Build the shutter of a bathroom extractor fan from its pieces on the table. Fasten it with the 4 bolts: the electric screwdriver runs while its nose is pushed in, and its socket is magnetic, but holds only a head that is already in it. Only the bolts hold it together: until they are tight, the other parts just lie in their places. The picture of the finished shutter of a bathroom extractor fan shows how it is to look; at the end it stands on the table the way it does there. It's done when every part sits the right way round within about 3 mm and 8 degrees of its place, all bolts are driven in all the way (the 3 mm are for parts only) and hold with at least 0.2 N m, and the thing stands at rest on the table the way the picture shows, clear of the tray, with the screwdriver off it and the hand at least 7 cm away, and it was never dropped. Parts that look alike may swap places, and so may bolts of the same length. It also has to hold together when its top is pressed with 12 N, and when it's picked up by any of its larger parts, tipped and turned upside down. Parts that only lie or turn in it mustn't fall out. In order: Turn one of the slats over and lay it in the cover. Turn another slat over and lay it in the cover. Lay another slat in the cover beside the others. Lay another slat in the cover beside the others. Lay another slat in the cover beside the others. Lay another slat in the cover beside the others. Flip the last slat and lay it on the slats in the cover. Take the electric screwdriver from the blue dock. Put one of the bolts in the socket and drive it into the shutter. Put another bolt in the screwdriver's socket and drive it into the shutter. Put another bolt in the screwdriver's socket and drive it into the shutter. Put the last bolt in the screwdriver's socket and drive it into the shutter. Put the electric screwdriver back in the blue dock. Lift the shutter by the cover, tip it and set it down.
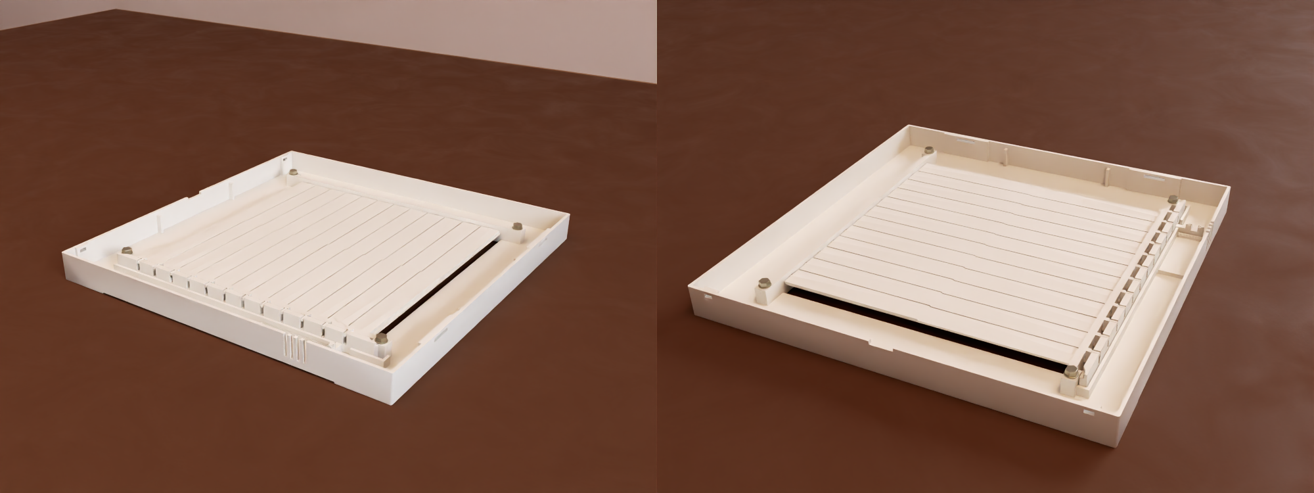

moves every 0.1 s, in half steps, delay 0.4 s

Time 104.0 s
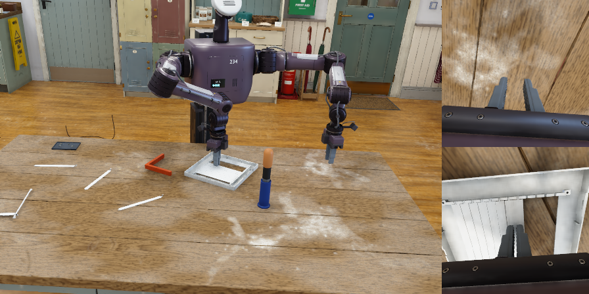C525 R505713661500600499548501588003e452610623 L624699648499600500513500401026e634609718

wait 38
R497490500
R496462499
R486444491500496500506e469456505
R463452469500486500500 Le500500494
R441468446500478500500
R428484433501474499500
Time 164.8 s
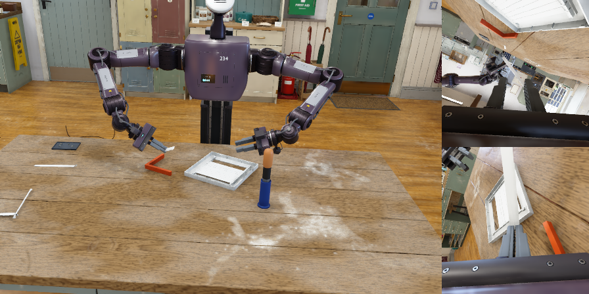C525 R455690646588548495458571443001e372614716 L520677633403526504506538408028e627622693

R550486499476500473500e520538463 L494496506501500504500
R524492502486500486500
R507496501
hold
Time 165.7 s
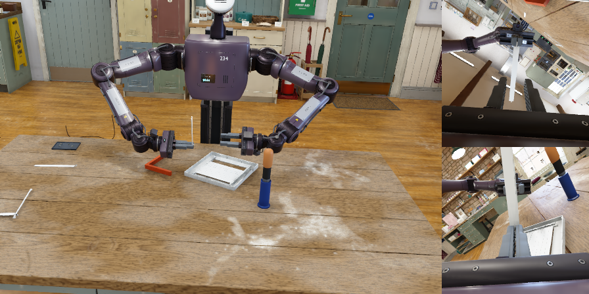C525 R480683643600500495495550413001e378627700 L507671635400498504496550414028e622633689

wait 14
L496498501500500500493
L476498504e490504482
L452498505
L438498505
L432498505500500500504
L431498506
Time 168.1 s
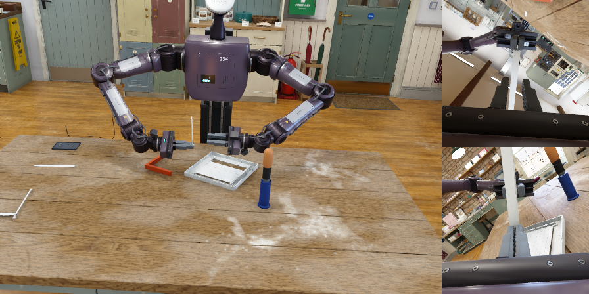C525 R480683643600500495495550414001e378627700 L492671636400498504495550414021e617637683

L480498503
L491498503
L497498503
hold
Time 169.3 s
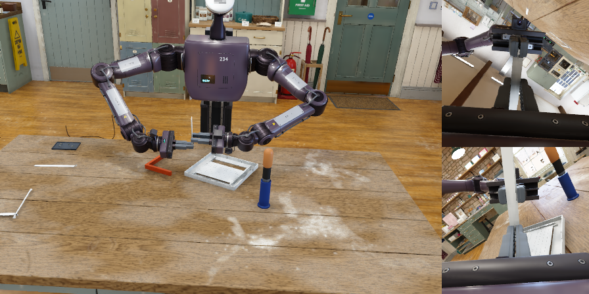C525 R480683643600500495495550414001e378627700 L478670636400497504495550413014e608643676

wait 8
R501498501500500500524
hold
hold
hold
hold
hold
R497500503 L506500503
R473500504 L525502503497500497500e511484503
R445500504500500503500 L544506505494500491500
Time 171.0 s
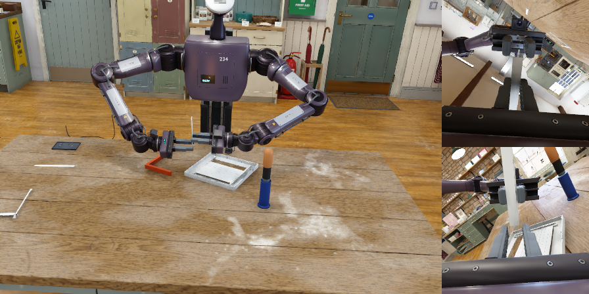C525 R480683643600500495495550414025e378627700 L478671636400497504495550413014e608643676

R424506499500500517500 L552518513482502476500
R414512495501500533500 L554534526471504459500
R412520491504500550500 L552542530464506449500
R411528487504500564500 L551546532461510443500
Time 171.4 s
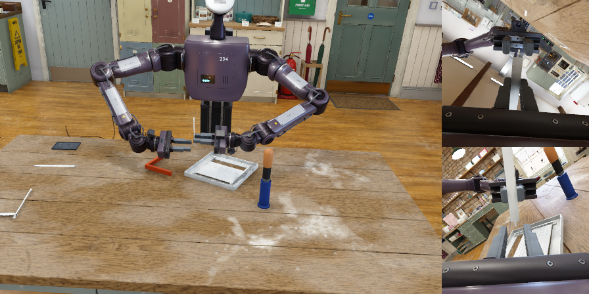C525 R476683643600500494495550414025e378627701 L482671636400499504496549413014e610641677

R410530485504498569500 L549546530462514442500
R407530485505498571500 L549546530464516440500
R404530485505498574500 L552544533467520440500e493458482
R403526484505498574500 L555542533469524440500
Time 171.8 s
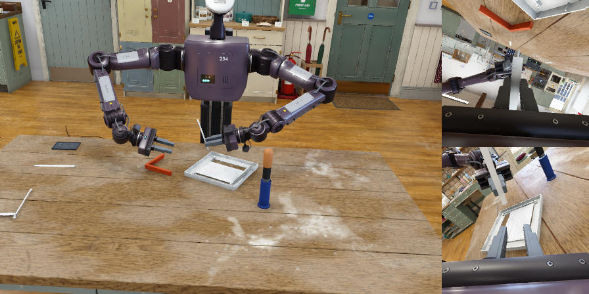C525 R457687642595529494480548415025e374617710 L493679642405532504506527404014e618630681

R400524484504500572500 L555542533472528440500
R400522484504500572500e514482458 L555542533475530440500
R403516484504498569500 L556540532478532440500
R411512484504498564500 L558540530482532439500e430472429
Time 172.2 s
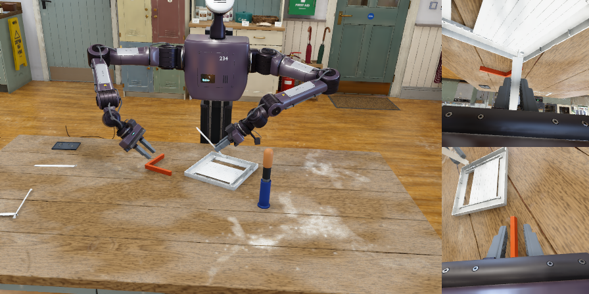C525 R436693638567574496458534416025e373609710 L505689649429571501497499400014e620620680

R431508487502500551500e522486451 L552544527486532443500
R451506493503500537500 L545550526491528450500
R475504497501500521500 L528552520495516469500
L511546511499506487500
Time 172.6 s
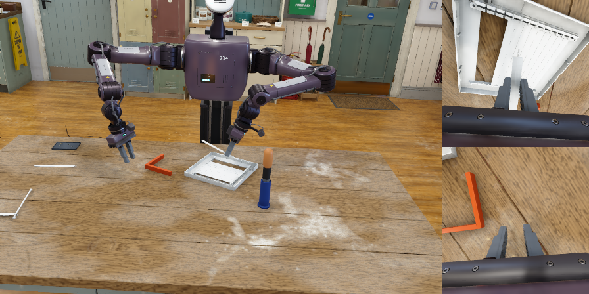C525 R414698634522597499447511416025e376605703 L517699655467595498470488405014e612614671

L506528506500502497500
hold
hold
hold
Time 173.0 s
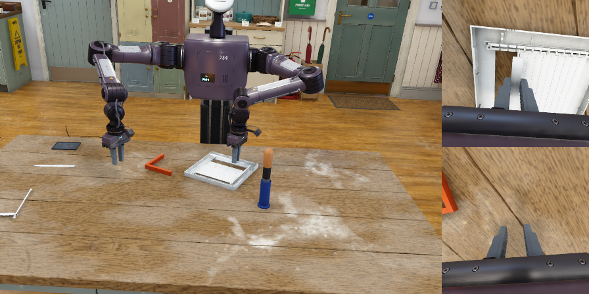C525 R404699632500600500445500416025e379602696 L525709659497600495452494413014e597613658

hold
hold
hold
hold
hold
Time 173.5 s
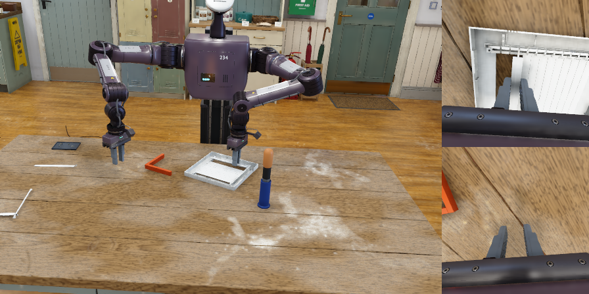C525 R404699632499600500445500416025e379602696 L526712660497600495451494413014e596615658

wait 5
L501502501
L500510500
L499516501501500501500
L499514501
L500510500500500500500
hold
hold
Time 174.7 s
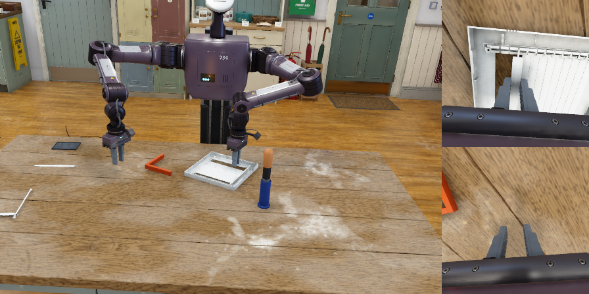C525 R405699632500600500445500416025e379602696 L526713660497600495451495413014e595616658

hold
hold
hold
hold
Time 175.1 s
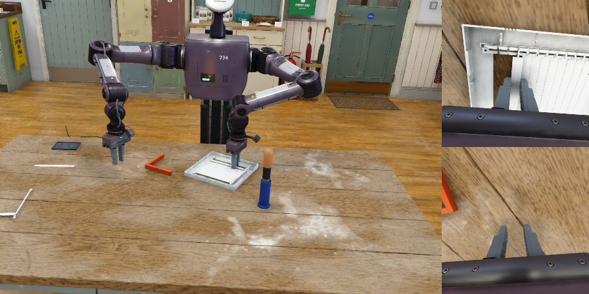C525 R405699632500600500445500416025e379602696 L525715659497600496451495413014e595617657

hold
hold
hold
hold
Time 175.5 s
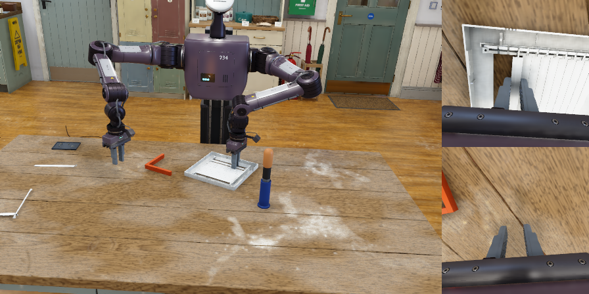C525 R405699632500600500445500416025e379602696 L525715659497600496451495413014e595617657

hold
L501500501500500500515
L501500501500500500508
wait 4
L501498501
L501494501
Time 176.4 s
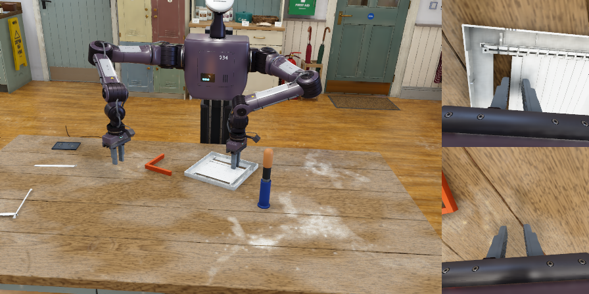C525 R405699632500600500445500416025e379602696 L525715659497600496451495413022e595617657

L500490500500500500485
L499492499501500499500
L499496499503500497500
L499498499503500497500
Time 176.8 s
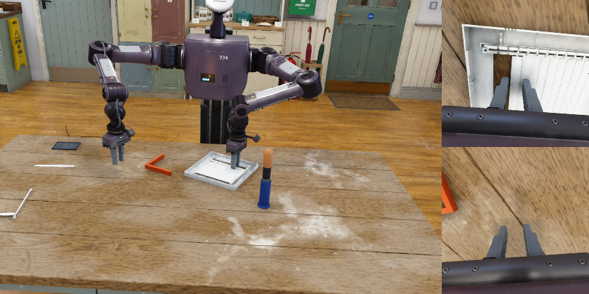C525 R405699632500600500445500416025e379602696 L525715659497600496451495413022e595617657

L497500497504500499500
L499504499504500499500
L500506500
L503506500
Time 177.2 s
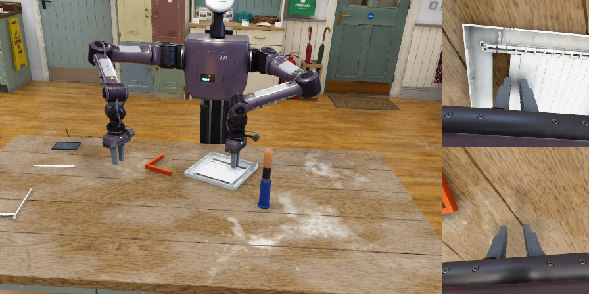C525 R405699632500600500445500416025e379602696 L525714659499600498451497413007e594616657

L503506500
L506504500
L507504499
R501498501 L509504497
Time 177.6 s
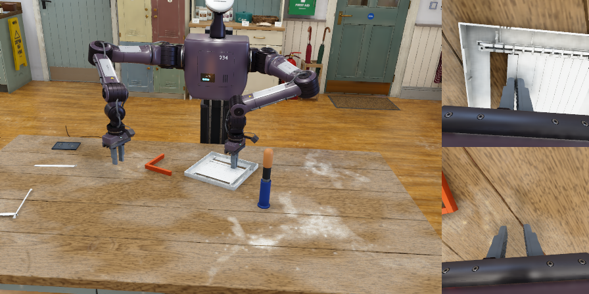C525 R405699632500600500445500416025e379602696 L524715658500600500451500413004e592617656

L507502499
L507500499
L507496499
L506490500
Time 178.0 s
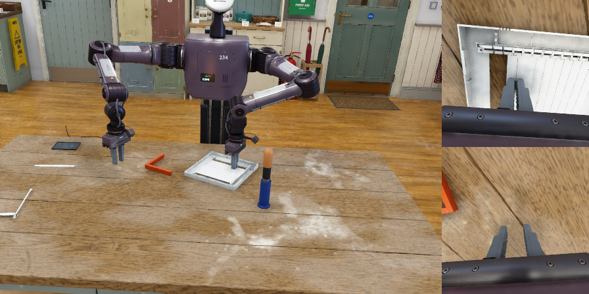C525 R404699632500600500445500416025e379602696 L525715658499600500451500413004e593617656

L503488503
L500490503
hold
hold
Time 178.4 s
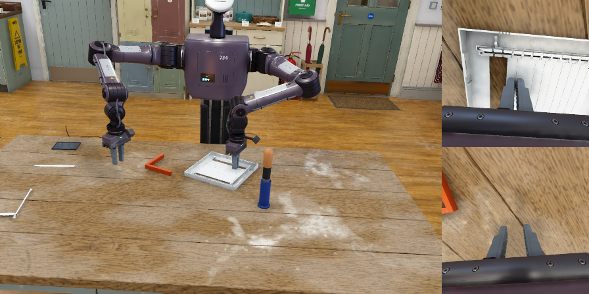C525 R404699632499600500445500416025e379602696 L526715657500600500451500413004e593617657

hold
hold
hold
hold
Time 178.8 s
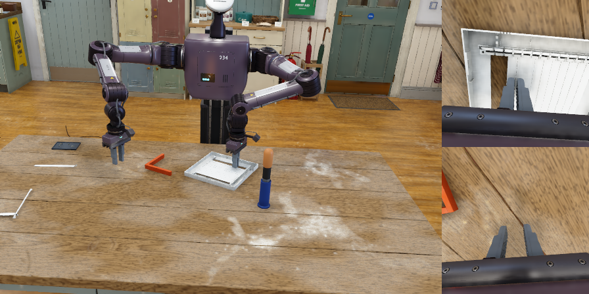C525 R404699632500600500445500416025e379602696 L525713657500600500451500413004e594616657

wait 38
L504480499
L509450497e506464500
Re503500494 L527442487e518440510
L555454471
L578474460501500499500
L589490454
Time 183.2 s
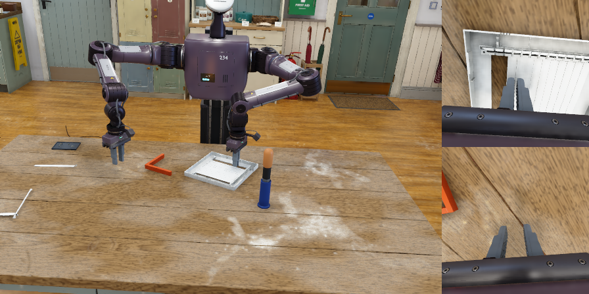C525 R404699632499600500445500416025e379602696 L526710657500600500451500413004e594615657

L590494451e556490549
L589494454
L587494454
L588496455
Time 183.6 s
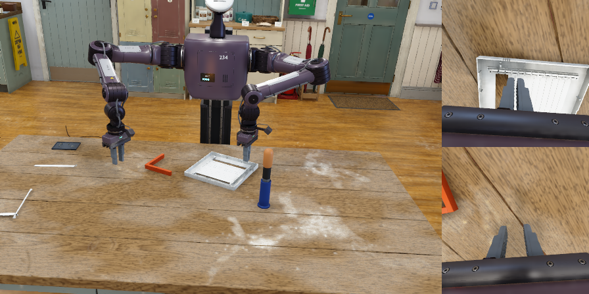C525 R404699632500600500445500416025e379602696 L539702650500600500451500413004e604606663

L590494451
L590492451e520494526
L588494453
L585494455
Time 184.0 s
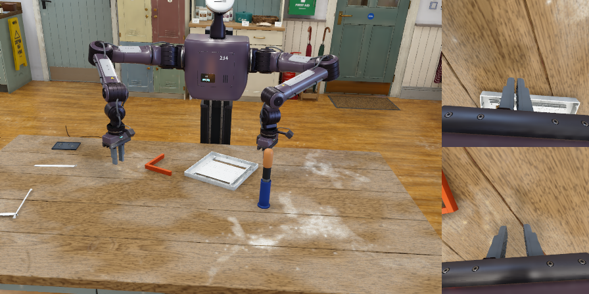C525 R405699632499600500445500416025e379603696 L559701639500600501451501413004e615604674

L574496464
L558496471
L537496483
L514498494
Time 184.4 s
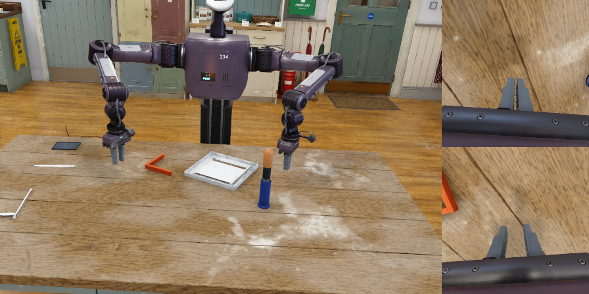C525 R405699632499600500445500416025e379602696 L578699628500600501451501413004e621604681

hold
hold
hold
hold
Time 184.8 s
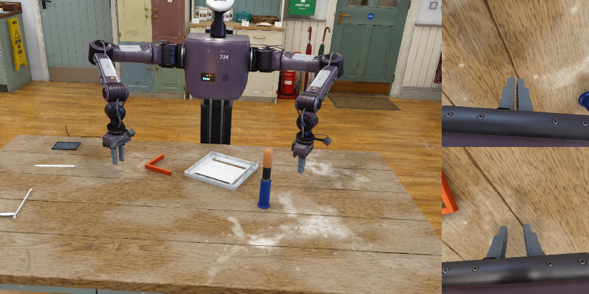C525 R405699632499600500445500416025e379602696 L589699623500600501451501413004e622604683

B499498500
B497490500
B493477500
B489463500
B485453500
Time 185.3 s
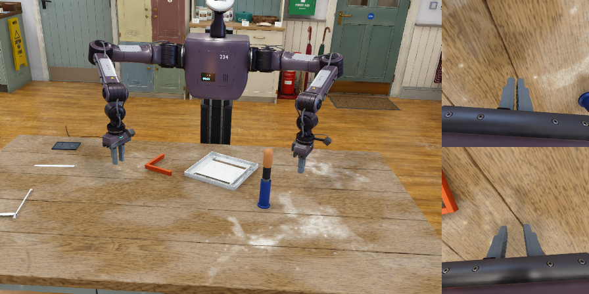C525 R405699632499600500445500416025e379602696 L589699622500600500451501413004e622604683

B484447500
B484447500
B485452500
B488461500
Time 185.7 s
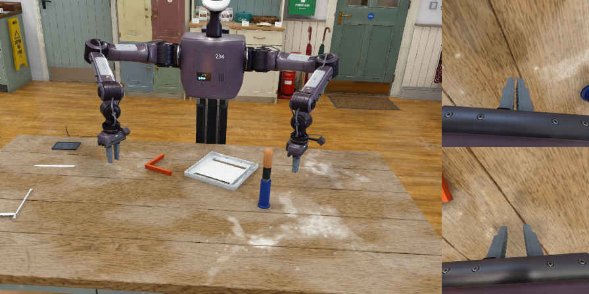C525 R397698635499600500445500416025e369602700 L581700626500600501451500413004e613604687

B492473500
B496487500
hold
hold
